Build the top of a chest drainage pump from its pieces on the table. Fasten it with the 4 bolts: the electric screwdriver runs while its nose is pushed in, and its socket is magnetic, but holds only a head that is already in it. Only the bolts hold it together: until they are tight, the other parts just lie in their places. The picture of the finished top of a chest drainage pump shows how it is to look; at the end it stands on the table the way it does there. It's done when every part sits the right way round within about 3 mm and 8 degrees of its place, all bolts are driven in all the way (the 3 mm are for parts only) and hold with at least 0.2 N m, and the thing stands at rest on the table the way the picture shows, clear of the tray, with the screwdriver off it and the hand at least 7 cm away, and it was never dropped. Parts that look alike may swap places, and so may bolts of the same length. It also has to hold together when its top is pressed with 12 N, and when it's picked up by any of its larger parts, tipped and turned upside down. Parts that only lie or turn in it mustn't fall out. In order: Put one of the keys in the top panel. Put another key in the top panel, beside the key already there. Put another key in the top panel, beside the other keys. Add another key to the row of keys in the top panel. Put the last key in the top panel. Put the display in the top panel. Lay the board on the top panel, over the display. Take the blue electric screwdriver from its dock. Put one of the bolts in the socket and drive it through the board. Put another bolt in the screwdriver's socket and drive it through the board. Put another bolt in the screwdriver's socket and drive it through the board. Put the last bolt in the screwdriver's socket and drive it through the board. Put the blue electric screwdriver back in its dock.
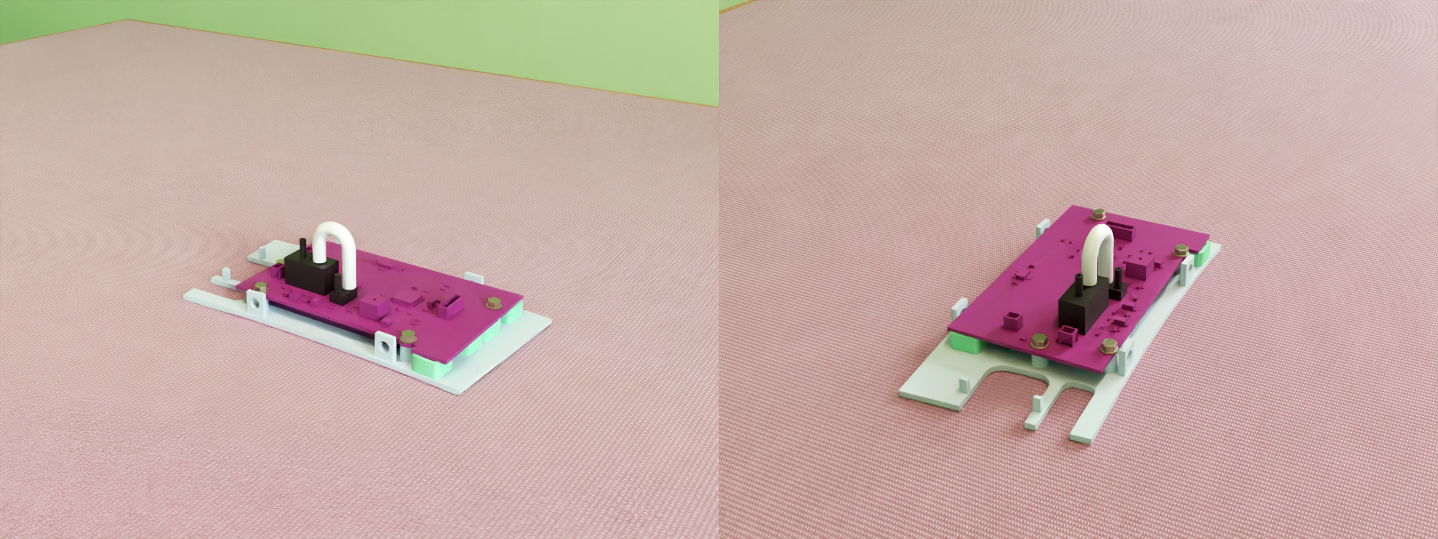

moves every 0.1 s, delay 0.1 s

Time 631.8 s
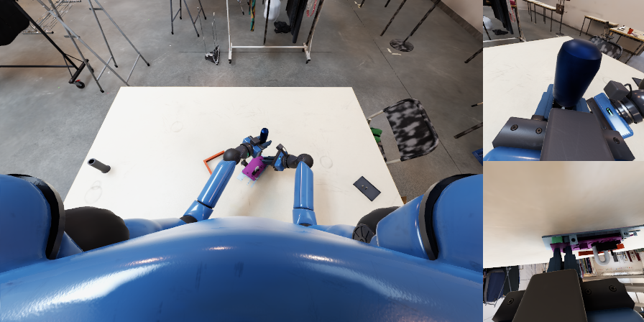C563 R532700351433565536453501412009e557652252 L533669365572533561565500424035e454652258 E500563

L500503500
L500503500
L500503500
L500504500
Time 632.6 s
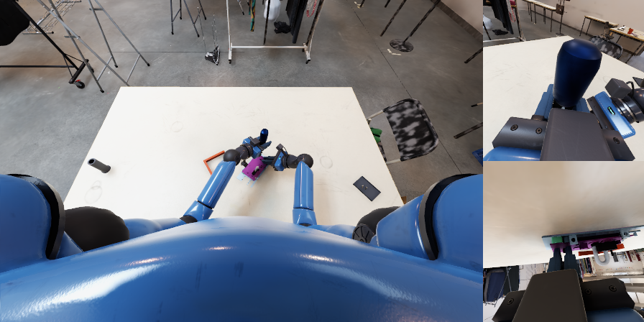C563 R532700352433565536453501412009e557652252 L533671365572533561565500424035e454652258 E500563

L500503500
hold
L500504500
hold
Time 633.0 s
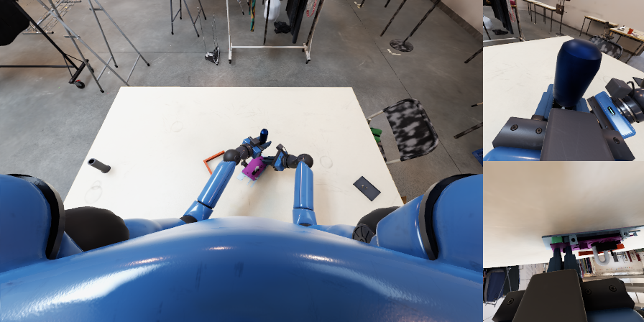C563 R532700352433565536453501412009e557652252 L533671365572533562565500424035e454652258 E500563

L500504500
hold
L500504500
hold
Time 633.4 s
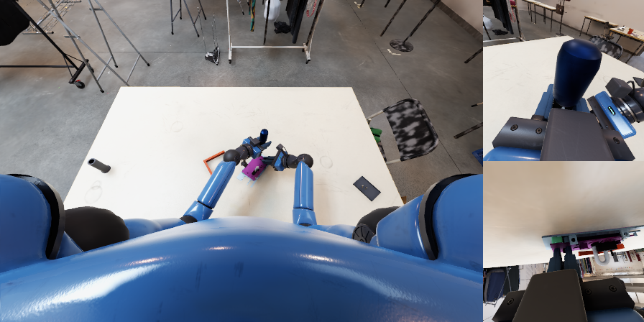C563 R532700352433565536453501412009e557652252 L533671365572533562565500424035e454652258 E500563

L501505500
hold
hold
hold
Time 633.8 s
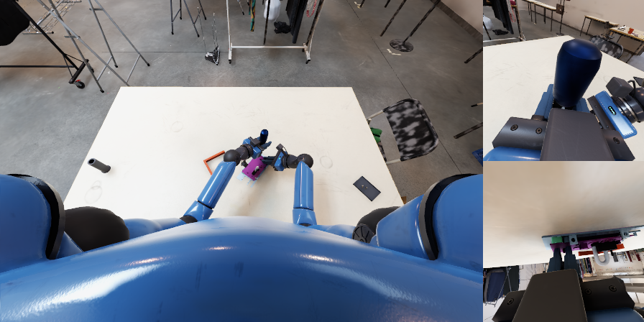C563 R532700352433565536453501412009e557652252 L533671365572533562565500424035e454652258 E500563

L500504500
hold
hold
L501505500
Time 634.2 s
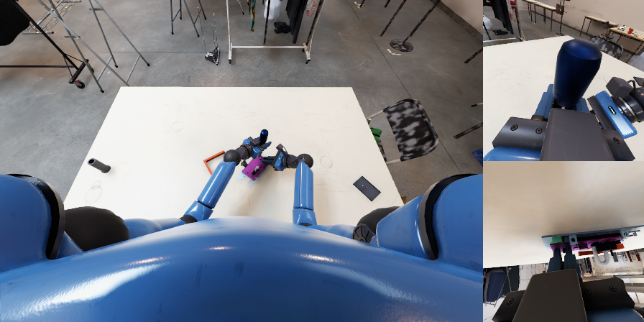C563 R532700351433565536453501412009e557652252 L533672365572533562565500424035e454652258 E500563

hold
hold
hold
hold
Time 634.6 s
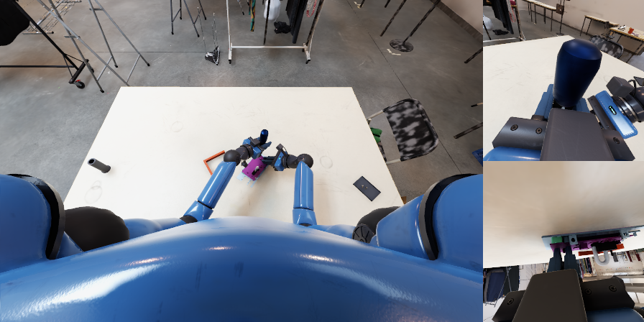C563 R532700351433565536453501412009e557652252 L533672365572533562565500424035e454652258 E500563

hold
hold
hold
hold
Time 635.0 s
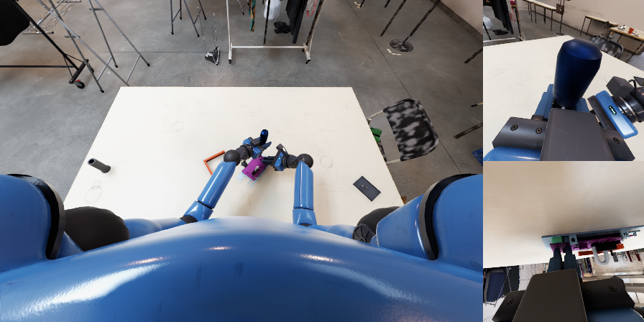C563 R532700351433565536453501412009e557652252 L533672365572533562565500424035e454652258 E500563

hold
hold
hold
hold
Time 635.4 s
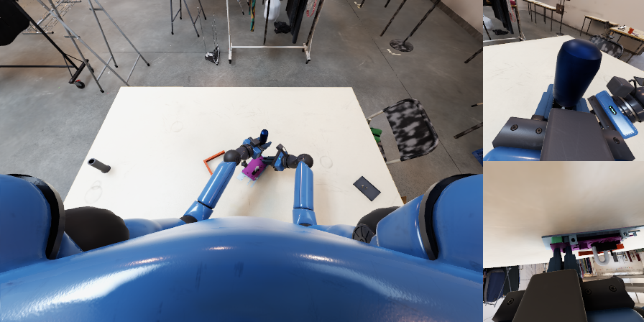C563 R532700351433565536453501412009e557652252 L533672365571533562565500424035e454652258 E500563

hold
hold
hold
hold
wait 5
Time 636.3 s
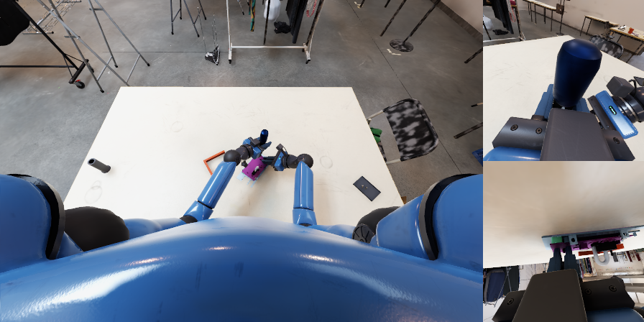C563 R532700351433565536453501412009e557652252 L533672365572533562565500424035e454652258 E500563

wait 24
L500502500
L500499500
L500498501
L500497501
L500494501
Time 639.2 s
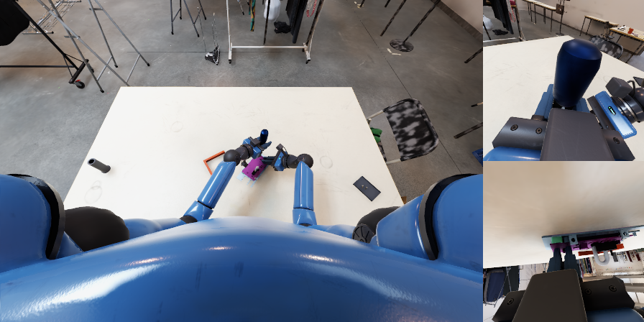C563 R532700351433565536453501412010e557652252 L533671364572533561565500424035e454652258 E500563

L500490500
L500488500
L500492500
L500494500
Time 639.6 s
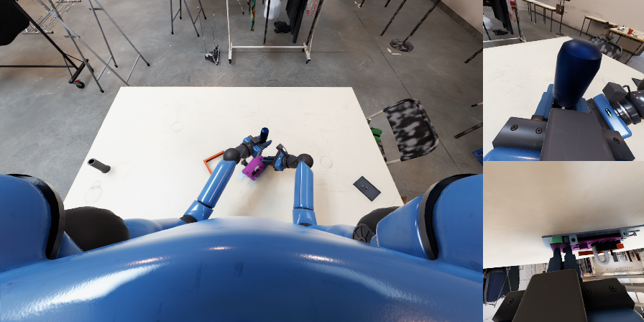C563 R532700351433565536453501412009e557652252 L533667365572533561565500424035e454652258 E500563

hold
hold
hold
hold
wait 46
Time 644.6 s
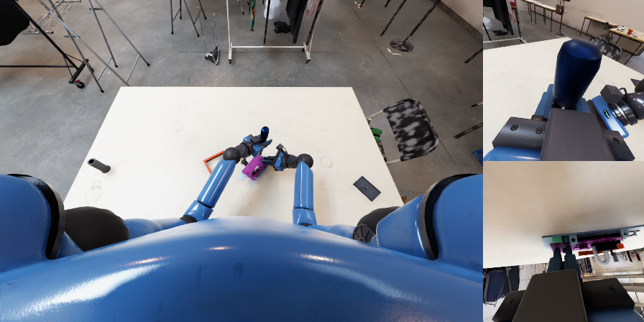C563 R532700351433565536453501412009e557652252 L533667364572533561565500424035e454652258 E500563

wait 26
R500503499 L500498500
R500500499 L500496501
R501494499 L500493501
R505487498499500499500 L500490500
R515485495499502497500 L499490500
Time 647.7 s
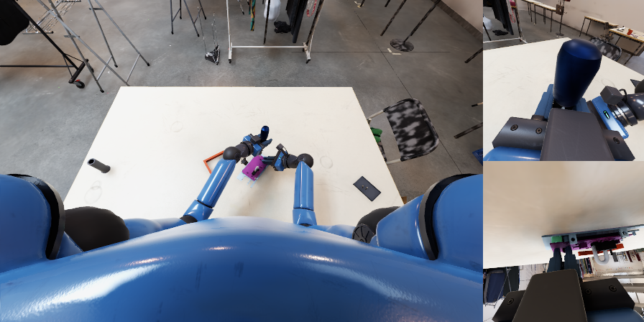C563 R533697350434566536453500412009e556652251 L533664364572533561565500424035e454651258 E500563

R528488491499503494500 L500491500
R538493489498504493504 L500493500
R546497489497505492500
R550500489497506490500 L500499500
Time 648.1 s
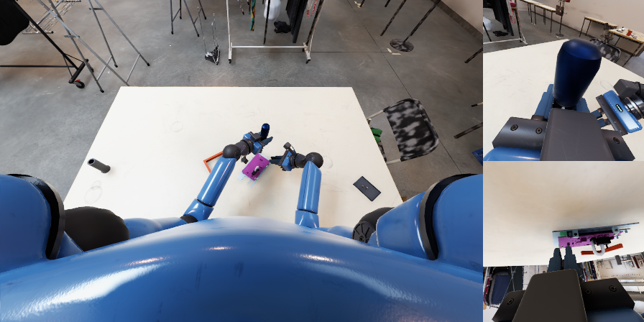C563 R546693347441572537449503414009e556653249 L533662365572533561565500424035e454651258 E500563

R552502487496506490500
R552502486495506491500
R552502486495506491500
R553502485494506490500
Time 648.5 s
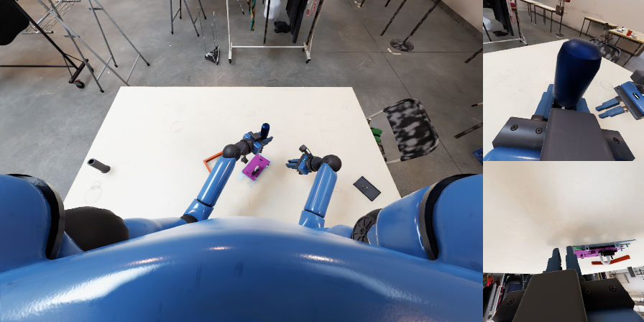C563 R569694342455581538441505419013e557652249 L533662365572533561565500424035e454651258 E500563

R553500484494507491500
R553499485494507492500
R554500485493507492500
R554500484492507492500
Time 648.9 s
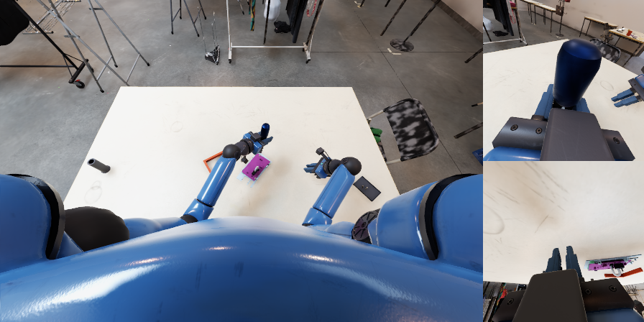C563 R593694335470589534434506425013e561652253 L533662365572533561565500424035e454651258 E500563

R553500485492507492500
R553500486492507492500
R553501485491507493500
R552501484491508494500
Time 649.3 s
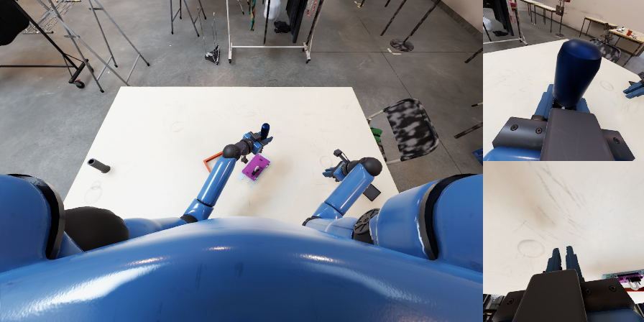C563 R616694329484595526427506432013e570650260 L533662365572533561565500424035e454651258 E500563

R552500483491508494500
R551499483491508494500
R552499484491508495500
R551499484491508496500
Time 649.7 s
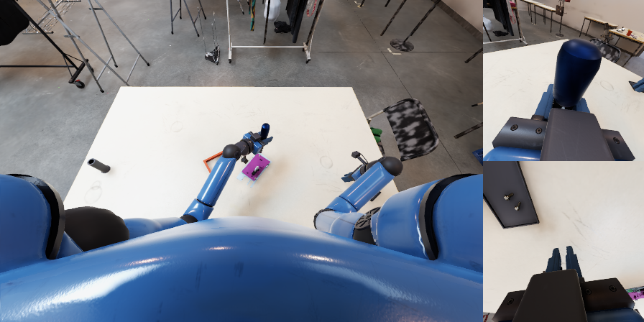C563 R639694321494599514419503441013e582647266 L533662365572533561565500424035e454651258 E500563

R547498484491508496500
R540498486492506497500
R528499491495504498500
R516499495497503498500
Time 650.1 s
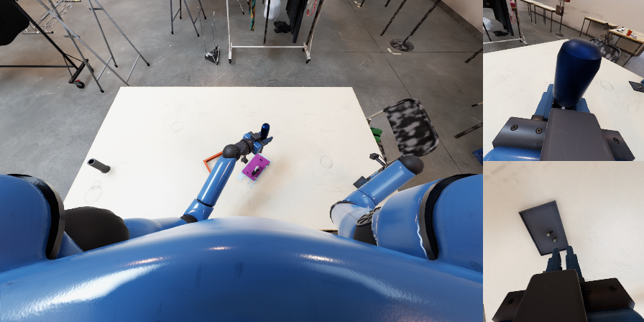C563 R659694315499600502414500450013e593641270 L533662365572533561565500424035e454651258 E500563

R506499498
hold
hold
hold
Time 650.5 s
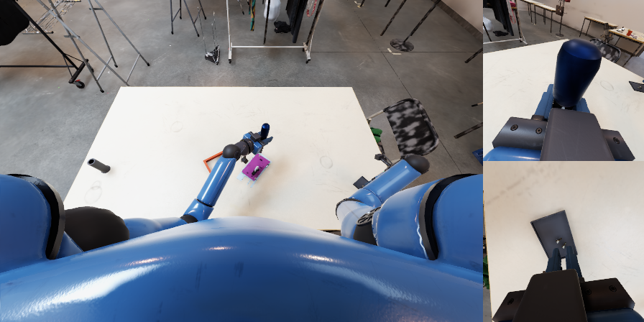C563 R661694315500600500413500451013e594640271 L533662365572533561565500424035e454651258 E500563

hold
hold
hold
hold
hold
hold
hold
hold
hold
R500499499
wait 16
R500501500
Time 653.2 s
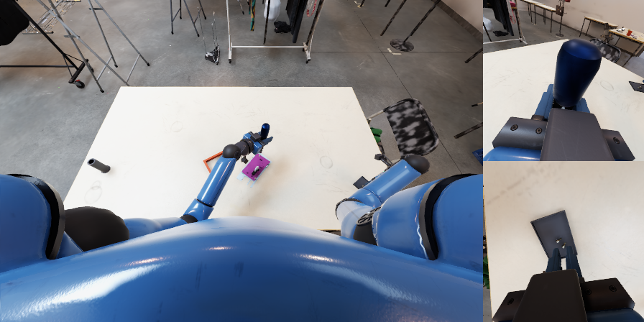C563 R661694315500600500413500451013e594640271 L533662365572533561565500424035e454651258 E500563

R498506503
R497511506
R496517508
R496519507500501500500
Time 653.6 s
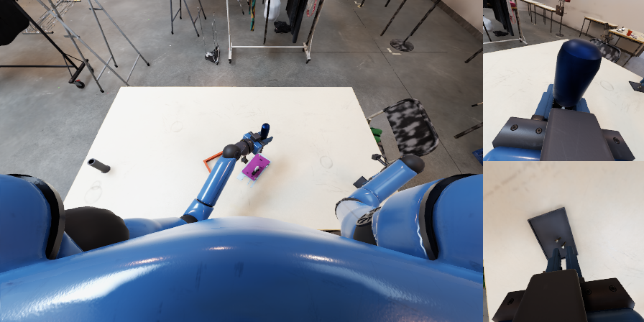C563 R659700317500600500413500451013e593640272 L533662365572533561565500424035e454651258 E500563

R498515504
R499510501
R500506500
R499503500
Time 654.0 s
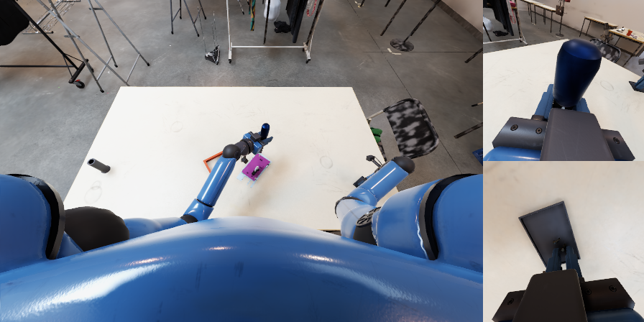C563 R659705318500600500412500452013e593640272 L533662365572533561565500424035e454651258 E500563

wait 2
R500500499500500500496
hold
R500500500500500500496
R500499500500500500504
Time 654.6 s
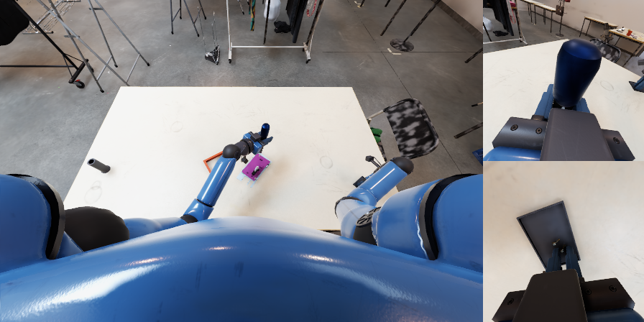C563 R659705318500600500412500452013e593640272 L533662365572533561565500424035e454651258 E500563

R500499500500500500504
hold
hold
R500499499500500500504
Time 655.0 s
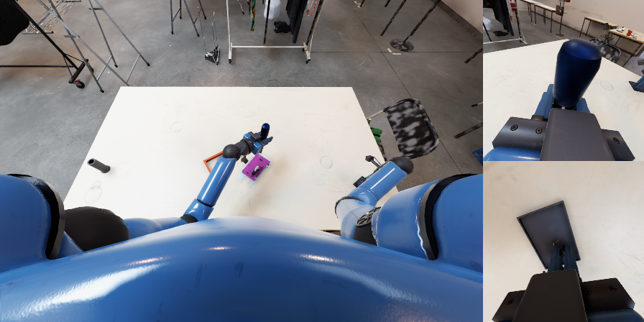C563 R659705318500600500412500452008e593640273 L533662365572533561565500424035e454651258 E500563

hold
hold
R500500500
hold
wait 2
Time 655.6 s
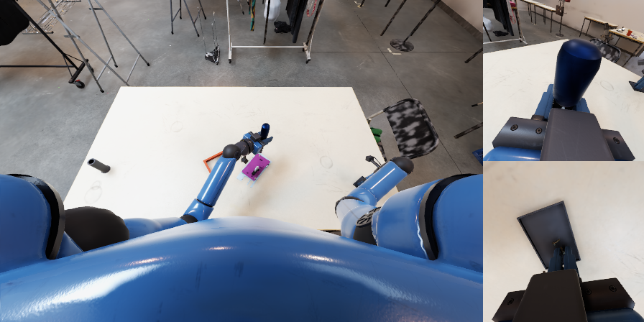C563 R659705318500600500412500452008e593640273 L533662365572533561565500424035e454651258 E500563

hold
R500497500
R499494500
R499492503
R499493507
R499495511
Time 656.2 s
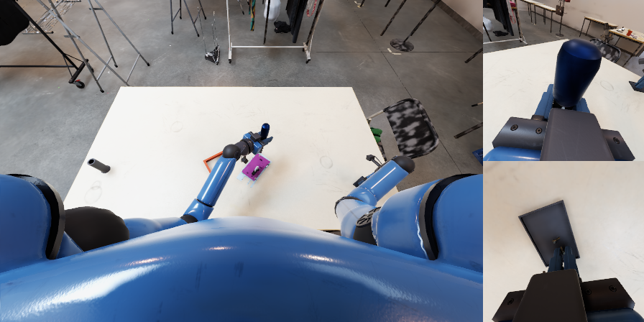C563 R659702319500600500412500452008e594640273 L533662365572533561565500424035e454651258 E500563

R499499513
R499503509
R499505504
R500505501
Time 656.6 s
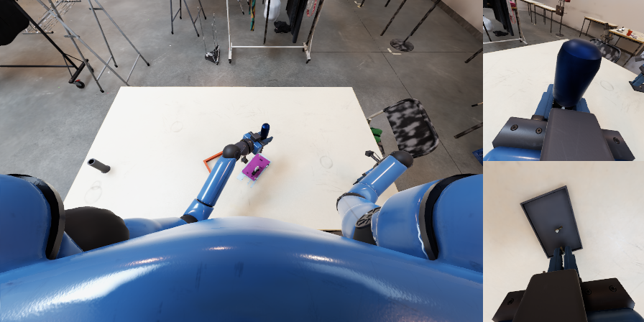C563 R658703324500600500412500452008e595638276 L533662365572533561565500424035e454651258 E500563

R500504500501500500515
R500502499501500500506
hold
hold
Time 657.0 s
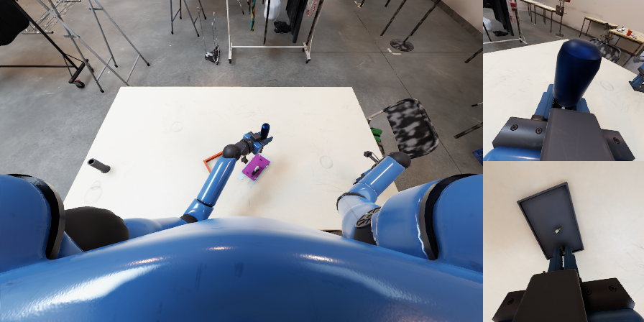C563 R658704324500600501412500452014e595638276 L533662365572533561565500424035e454651258 E500563

R500499500500500500495
R500495500
R501490499
R502484496
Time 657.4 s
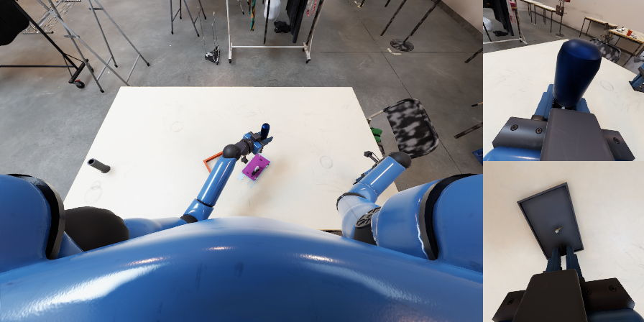C563 R658703324500600500412500452015e595638275 L533662365572533561565500424035e454651258 E500563

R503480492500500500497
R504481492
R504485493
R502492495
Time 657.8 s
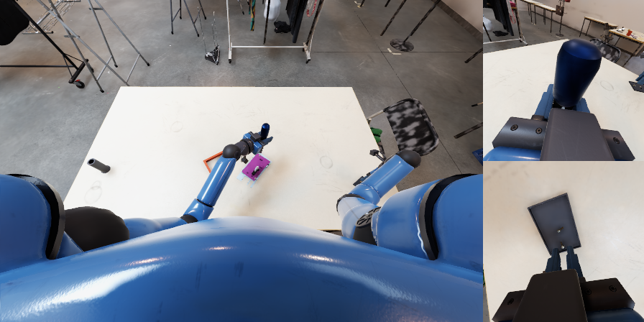C563 R660695321500600501413500452014e595639274 L533662365572533561565500424035e454651258 E500563

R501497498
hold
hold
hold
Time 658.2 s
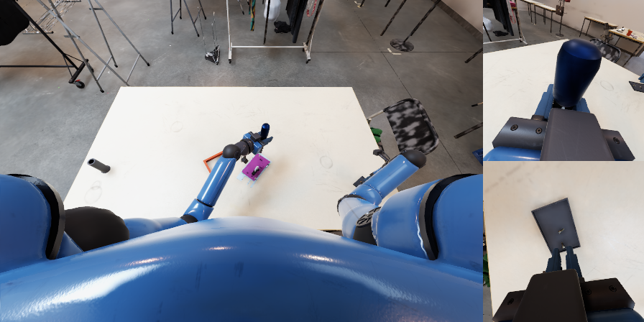C563 R660694320500600500412500452014e595639274 L533662365572533561565500424035e454651258 E500563

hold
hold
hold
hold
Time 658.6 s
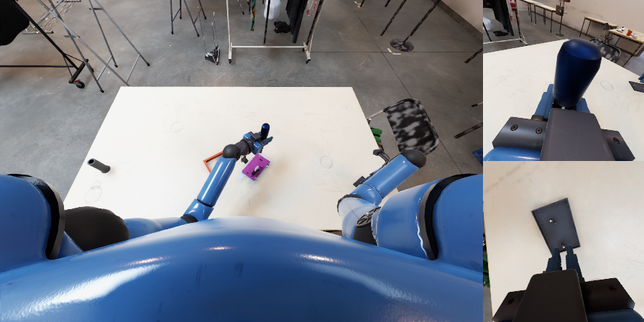C563 R660694320500600500412500452014e595639274 L533662365572533561565500424035e454651258 E500563

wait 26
R500501500500499500496
R502507499500497500500
R503513497500495500500
R504519496500494499505
